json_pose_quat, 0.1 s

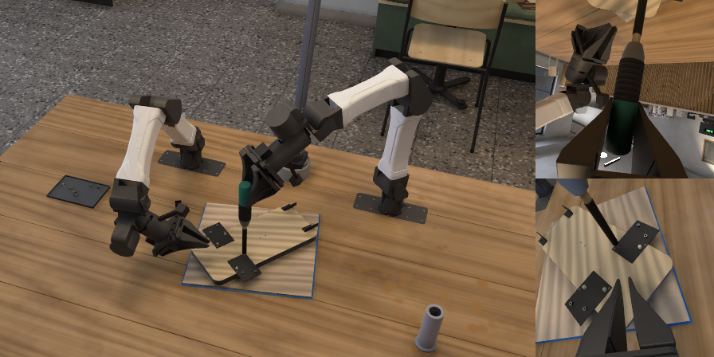R 423 -97 83, -23 75 -62, 97 18 -13, 10. L 384 -2 218, 63 -58 -52, 68 74 -1, 30. Camera 1355 363 1150, -73 -24 -64, -32 95 1
{"right": {"position": [0.423, -0.097, 0.083], "rotation": [0.372, -0.596, -0.673, -0.230], "gripper": 0.010}, "left": {"position": [0.384, -0.002, 0.218], "rotation": [0.455, 0.314, 0.813, -0.181], "gripper": 0.030}}

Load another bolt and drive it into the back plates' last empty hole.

{"left": {"position": [0.384, -0.002, 0.217], "rotation": [0.454, 0.314, 0.814, -0.180], "gripper": 0.020}}
